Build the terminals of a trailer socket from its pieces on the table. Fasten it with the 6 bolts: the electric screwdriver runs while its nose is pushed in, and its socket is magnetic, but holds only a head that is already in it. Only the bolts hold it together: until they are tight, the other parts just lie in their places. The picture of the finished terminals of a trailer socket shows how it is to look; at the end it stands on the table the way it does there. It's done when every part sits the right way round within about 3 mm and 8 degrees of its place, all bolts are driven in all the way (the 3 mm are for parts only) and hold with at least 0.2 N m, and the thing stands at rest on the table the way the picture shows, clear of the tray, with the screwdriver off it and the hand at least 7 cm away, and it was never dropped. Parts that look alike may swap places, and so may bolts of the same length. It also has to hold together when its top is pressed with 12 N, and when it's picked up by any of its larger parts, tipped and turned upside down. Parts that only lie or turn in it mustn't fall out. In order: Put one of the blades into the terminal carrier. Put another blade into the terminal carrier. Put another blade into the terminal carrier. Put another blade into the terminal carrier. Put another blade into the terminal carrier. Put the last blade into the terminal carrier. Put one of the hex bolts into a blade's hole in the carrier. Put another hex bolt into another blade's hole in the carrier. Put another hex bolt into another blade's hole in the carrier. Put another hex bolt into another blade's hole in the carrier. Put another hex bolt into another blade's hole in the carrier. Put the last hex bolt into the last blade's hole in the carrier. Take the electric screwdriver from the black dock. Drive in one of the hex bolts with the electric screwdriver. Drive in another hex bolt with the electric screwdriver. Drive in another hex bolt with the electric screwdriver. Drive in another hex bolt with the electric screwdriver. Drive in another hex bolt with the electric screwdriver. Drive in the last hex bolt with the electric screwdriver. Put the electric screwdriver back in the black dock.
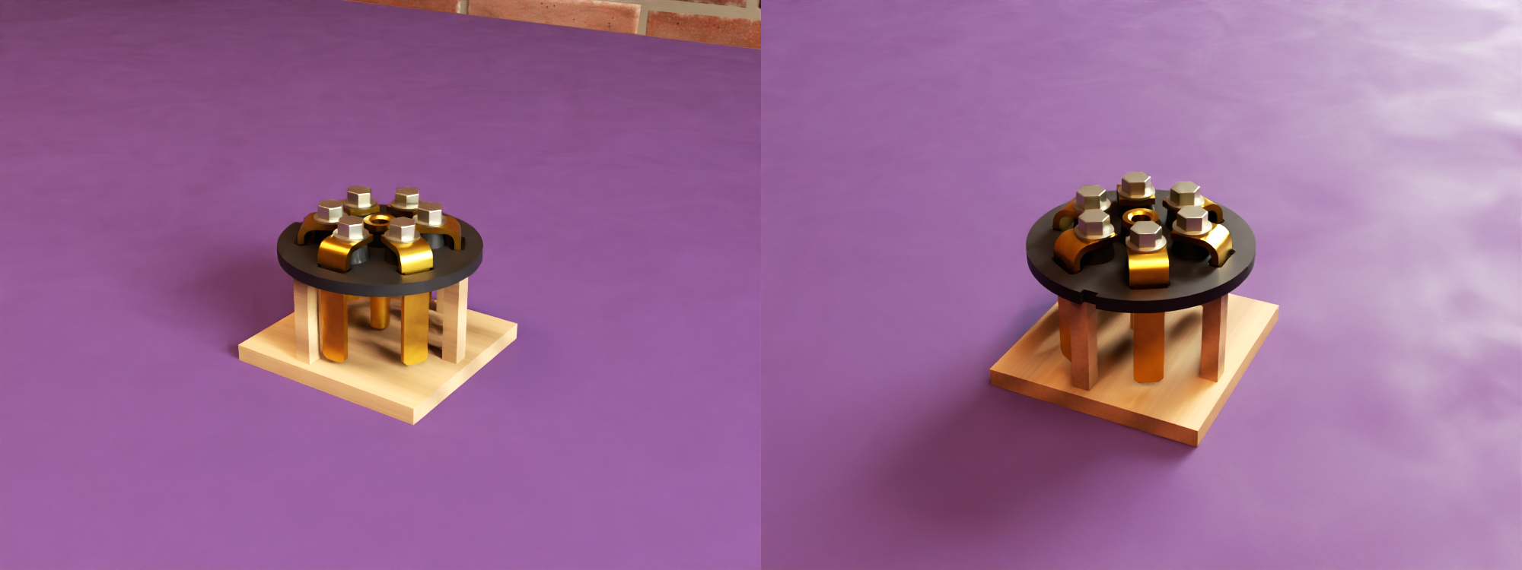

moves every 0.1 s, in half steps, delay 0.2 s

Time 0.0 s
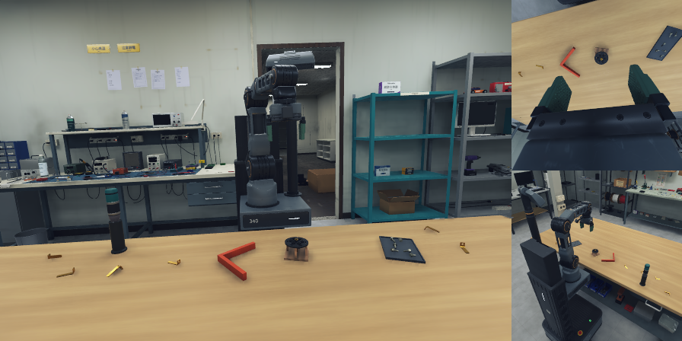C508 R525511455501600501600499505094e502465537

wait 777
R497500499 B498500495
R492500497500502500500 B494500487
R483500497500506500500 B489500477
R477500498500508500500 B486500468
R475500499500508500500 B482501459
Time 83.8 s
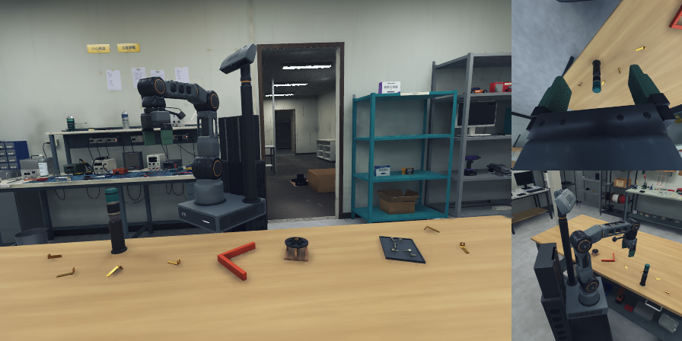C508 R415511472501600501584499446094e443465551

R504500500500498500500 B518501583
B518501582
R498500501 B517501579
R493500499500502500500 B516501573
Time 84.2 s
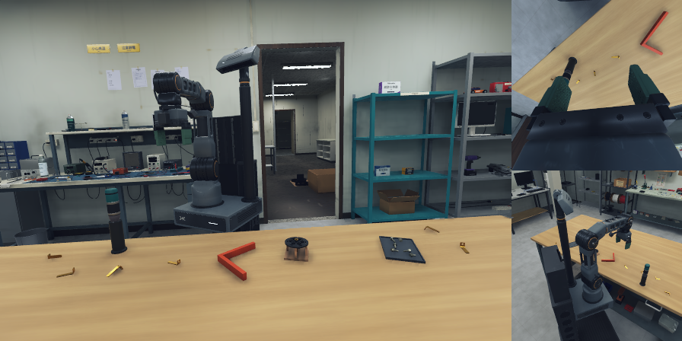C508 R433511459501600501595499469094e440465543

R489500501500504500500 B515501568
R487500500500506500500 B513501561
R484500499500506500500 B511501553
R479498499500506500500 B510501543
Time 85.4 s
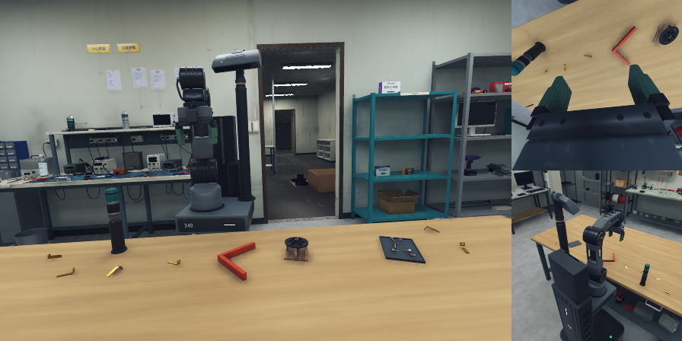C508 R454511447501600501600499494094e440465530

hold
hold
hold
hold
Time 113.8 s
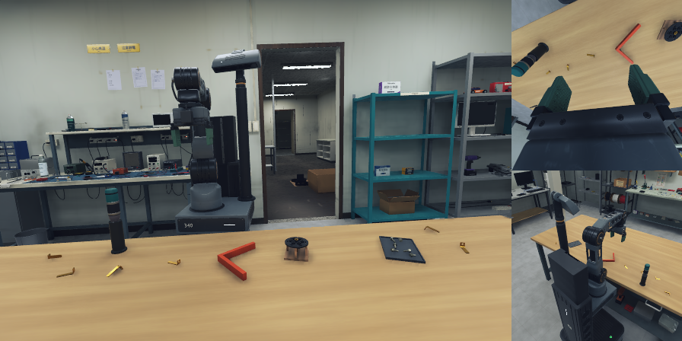C508 R450512446501600501600499492094e441465530

R425538469499478498460
R418542464497472499500
R413542462497468499460
R414540464497466499460
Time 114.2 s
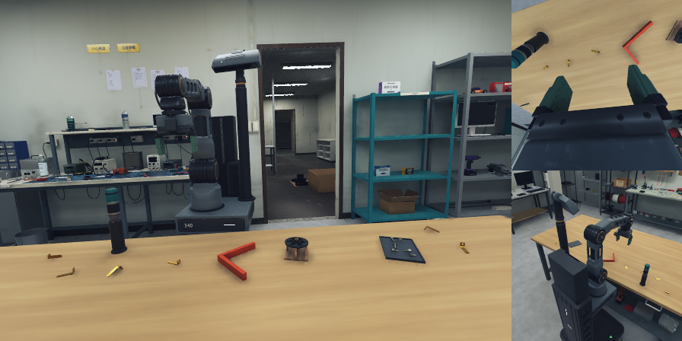C508 R438518441503600501600497503086e442465525

R419540466497466499460
R424538467496464500500
R425536469496464500500
R427536468497464499500
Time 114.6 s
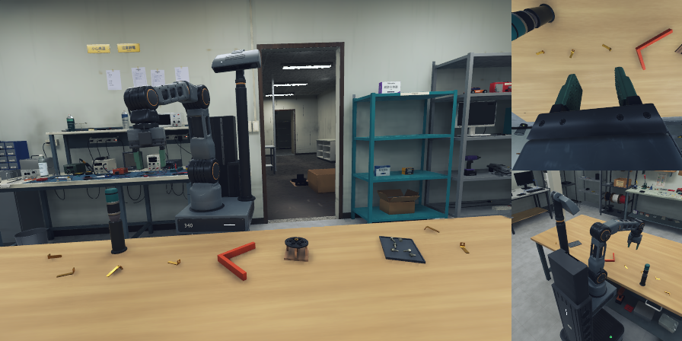C508 R420527432505600500596496528050e439465514

R430536469497464499500
R431534471497464499500
R433532472497464499500
R433532472497464499500
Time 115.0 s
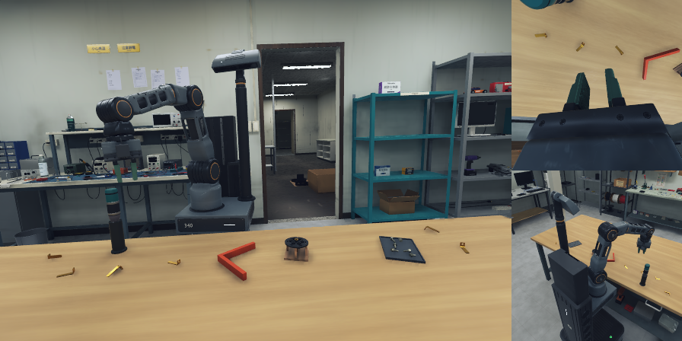C508 R404535426506600499585495552028e433468503

R434534474497464499500
R434536478497464499500
R435538485497464499500
R435540494496466497500
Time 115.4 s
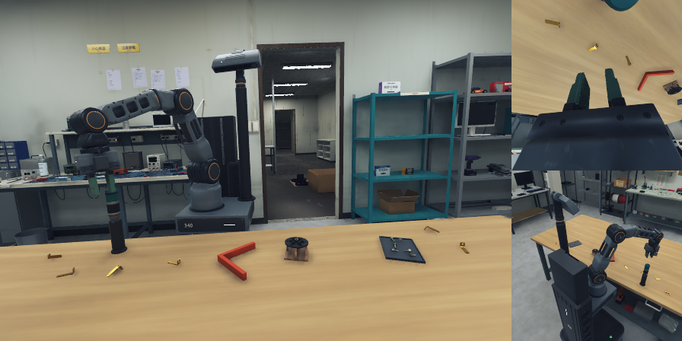C508 R390542420508600499568495573028e425472493

R434544501496466497500
R435546509497464499500
R437548517497464499500
R437550521497464499500
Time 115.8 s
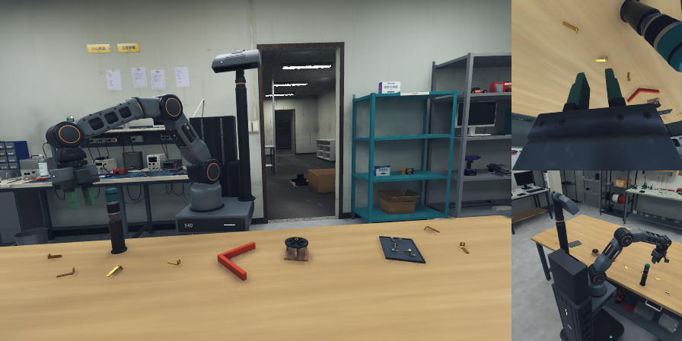C508 R375551418511599499546496588028e416478486

R436552524497466499500
R433554526497466499500
R429558527497464499500
R427560528499466498500
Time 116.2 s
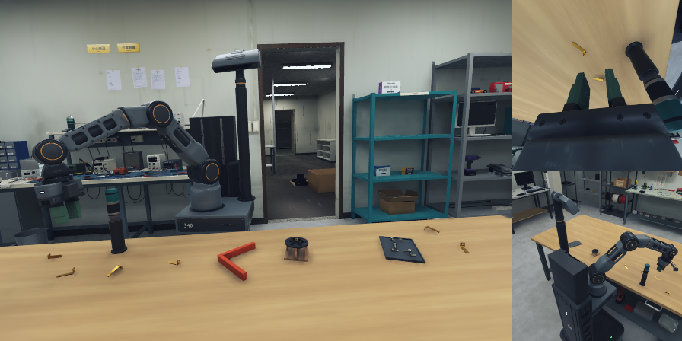C508 R362562422512599500521497598028e408484483

R425560529499468498500
R433560526497472499500
R444556522497476499500
R459550515498482501500
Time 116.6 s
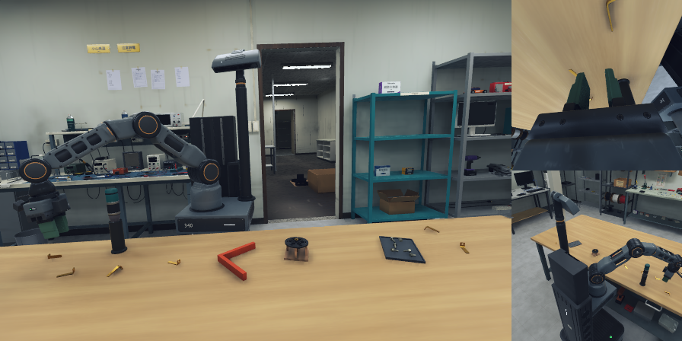C508 R346575428514599502496499600028e397494480

R472546511500488500500
R486536507500494500500
R495526503
R500516500
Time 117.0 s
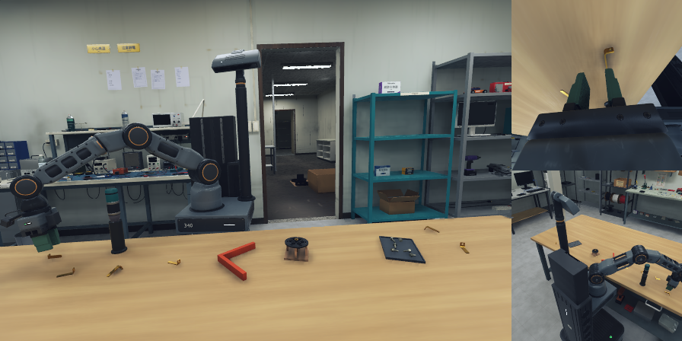C508 R336586431514599503482500598028e389503479

R499510498
R500506500
hold
hold
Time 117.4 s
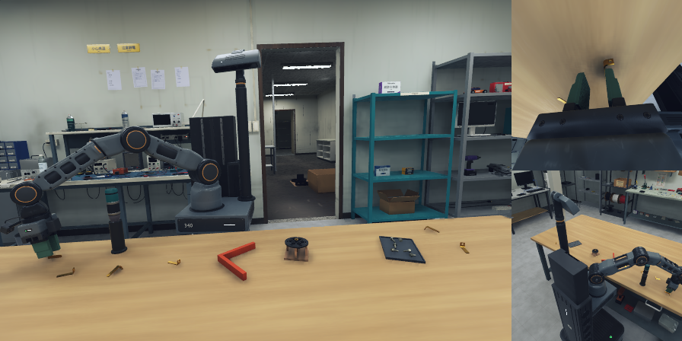C508 R335590431514599503481500598028e388505479

hold
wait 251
R504498503500498500500
R506498508
R506498508
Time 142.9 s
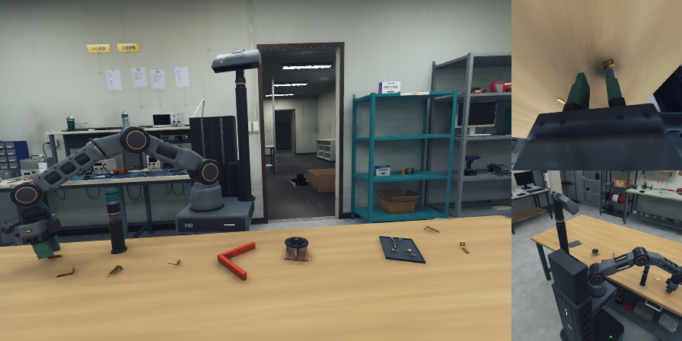C508 R335591432514599503481500598028e388505479

R504498505
R504500503
R504500503
hold
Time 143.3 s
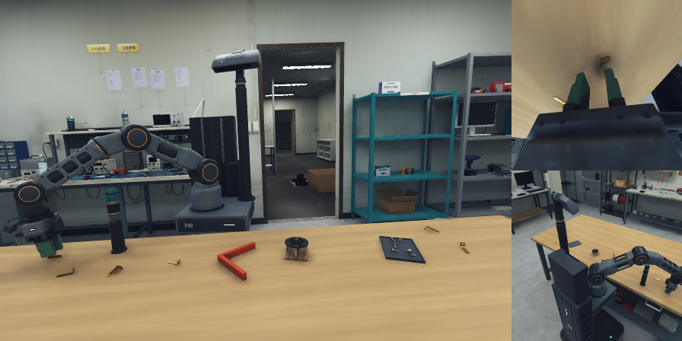C508 R337590433514599503480500598028e389504480

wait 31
R497498499
R493498499
R493502499
R497506499
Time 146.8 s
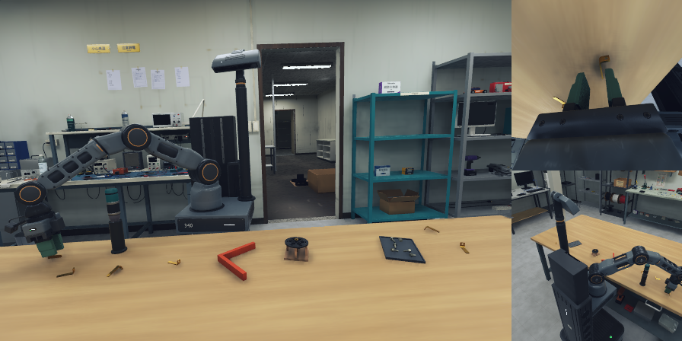C508 R337590433514599503480500598028e389503480

R499508498
R501508497
hold
R502502495
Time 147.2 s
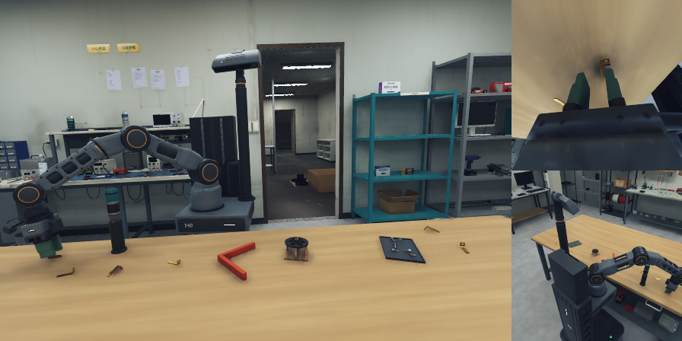C508 R336591433514599503480500598028e388505479

R501500493
R501500493
R501500493
R501500493
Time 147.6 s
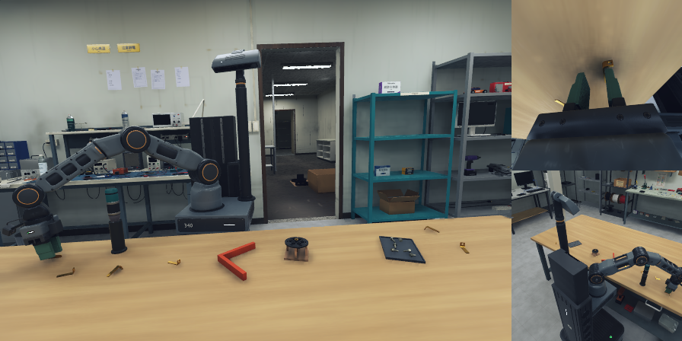C508 R336592432514599503480500598028e388505479

R500498496
R500496500
R500492504
R497488512
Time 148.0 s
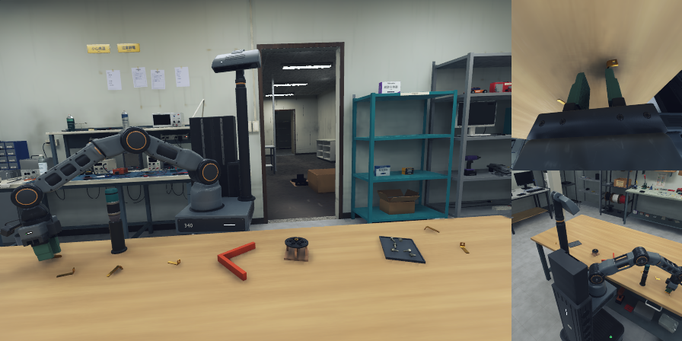C508 R336592431514599503480500598028e388506478

R493488512
R487494506
R479500499
R470502497
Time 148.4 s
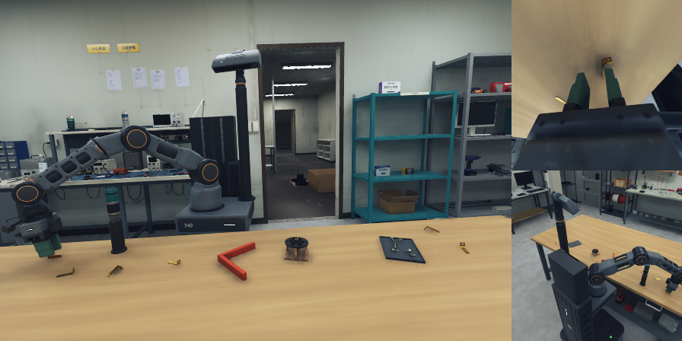C508 R336590432514599503480500598028e388504479

R465502497
R470502497
R477500498
R484500499
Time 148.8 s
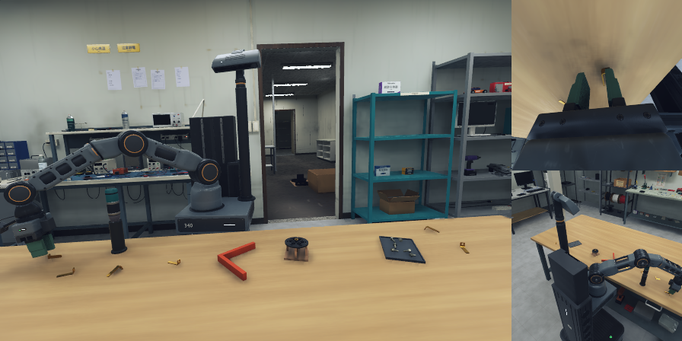C508 R330590432514599503480500598028e385510479

R488500499
R493500499
R495500498
hold
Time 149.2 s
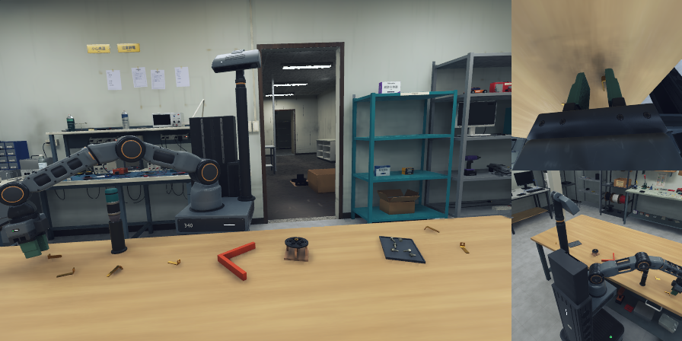C508 R326590432514599503480500598028e383514479

hold
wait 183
R503500501
R512500501500502500500
R521500503
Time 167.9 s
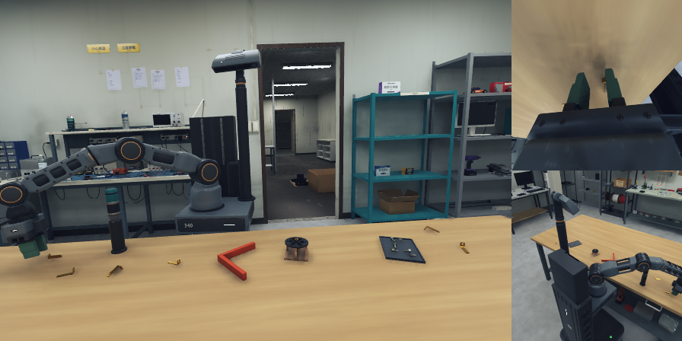C508 R325590431514599503480500598028e383515478

R529502504
R536502505
R536502505
R532502507
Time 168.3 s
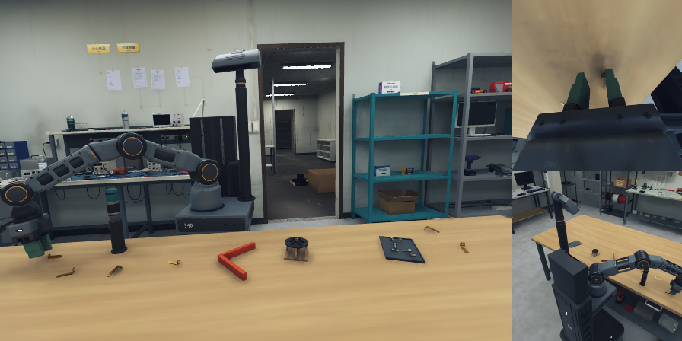C508 R329590432514599502481500598028e385510479

R524502504
R519502502
R510504502
R503508501
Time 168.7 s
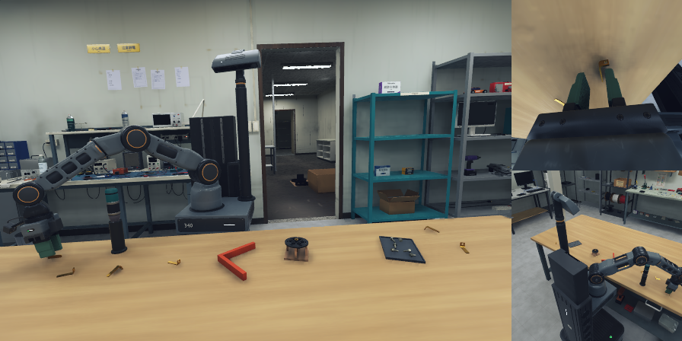C508 R336591433514599502481500598028e388504480

R499512498
R499512498
R501508497
R501506497
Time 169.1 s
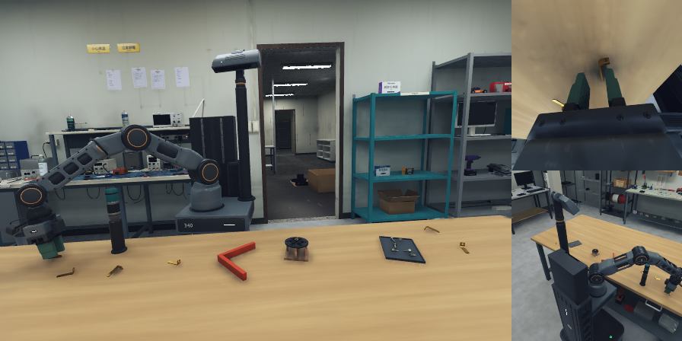C508 R337592433514599503481500598028e389504479

R500502496
R502500495
R501500493
R501500493
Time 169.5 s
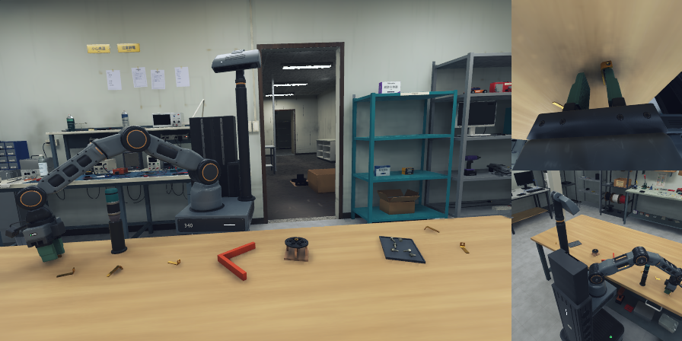C508 R337594433514599503481500598028e388505479

R501500493
R502498495
R501496497
R499494503
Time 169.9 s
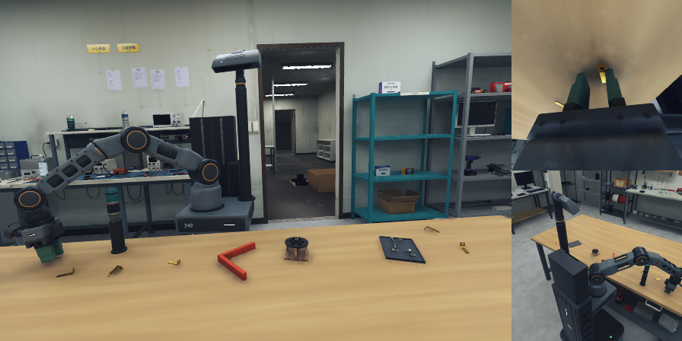C508 R338594431514599503481500598028e389505478

R498490510
R495488513
R489492510
R481498502
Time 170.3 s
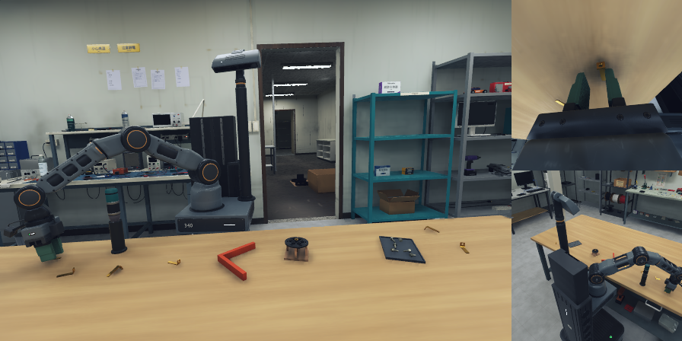C508 R338593432514599503481500598028e389505479

R472502498
R467502496
R470502497
R474500497
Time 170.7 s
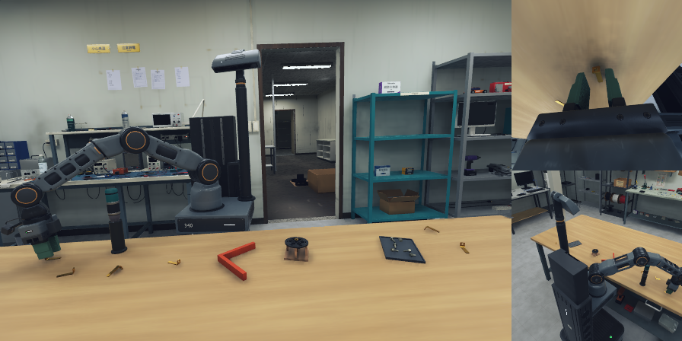C508 R334592433514599503481500598028e387507479

R481500498
R486502498
R490500498
hold
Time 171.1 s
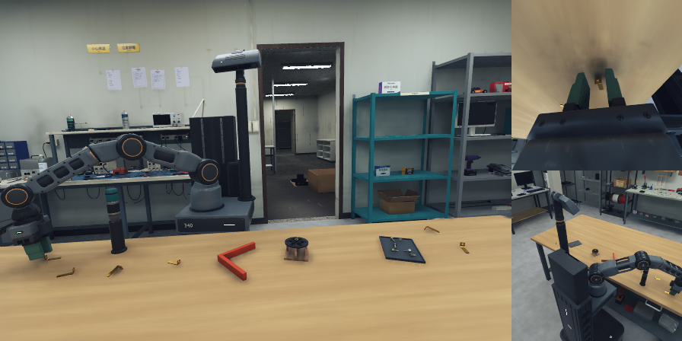C508 R328592432514599503481500598028e384512479

R498500501
hold
hold
hold
hold
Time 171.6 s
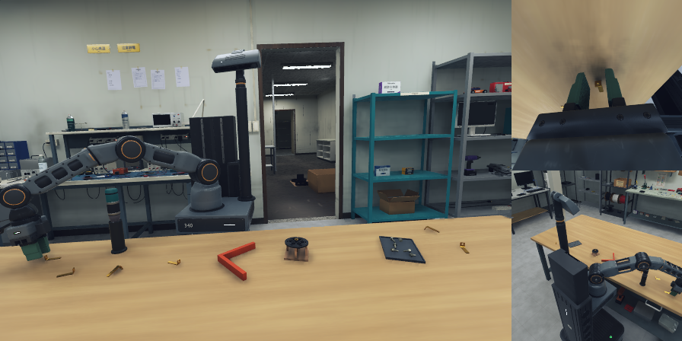C508 R327592432514599503481500598028e383514479

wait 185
R499500498500498500497
R499504498500496500497
R499508498500496500500
R500510500500496500497
R500510500500498500497
R500508500
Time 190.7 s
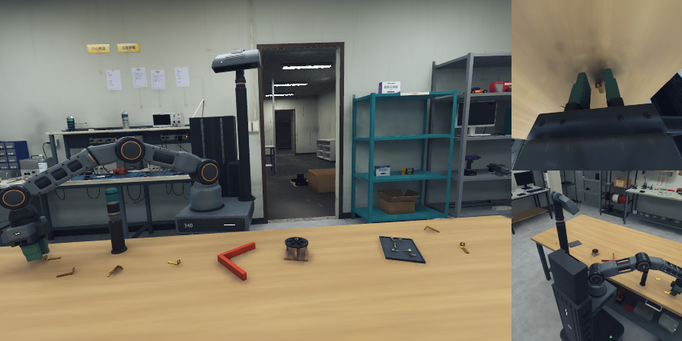C508 R326593431514599503479500598025e383514478

R500506500500500500497
hold
R500500500500500500497
hold
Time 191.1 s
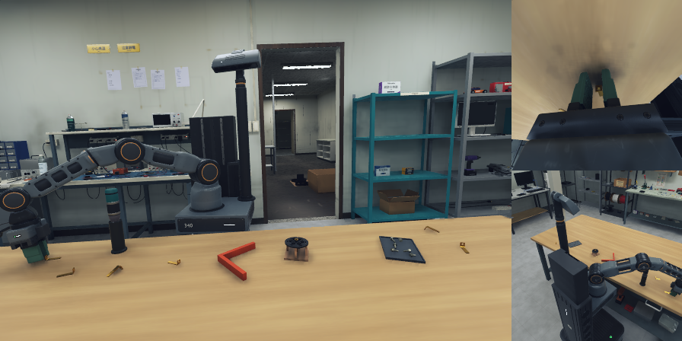C508 R326594431514599503478500598019e383515478

R500500500500500500497
hold
R500500500500500500497
hold
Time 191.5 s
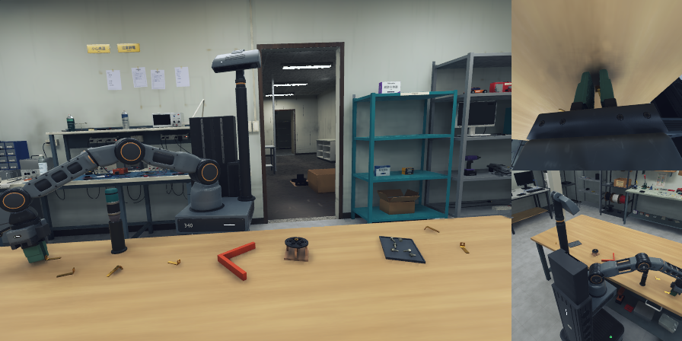C508 R326595431514599503478500597013e383515478

R500500500500500500497
hold
hold
hold
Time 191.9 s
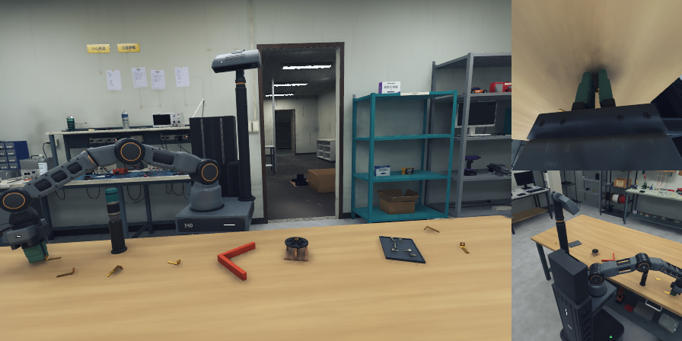C508 R326595431514599503478500597010e383515478

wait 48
R500496500
R502486499
R504472498501500502500
R514458498502500504500
R532450493505500502500
